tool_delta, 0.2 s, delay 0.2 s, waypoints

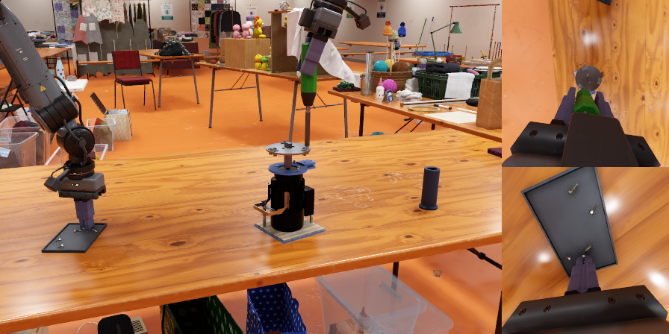R -397 461 1077, 1 100 4, -98 0 19, 2. L 117 97 1056, -34 94 -3, -9 0 100, 37. Base. Camera 1236, 0 29 96, 100 1 0

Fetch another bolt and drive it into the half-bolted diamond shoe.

R500499501500499500498 L501499497500500499463 B500500499
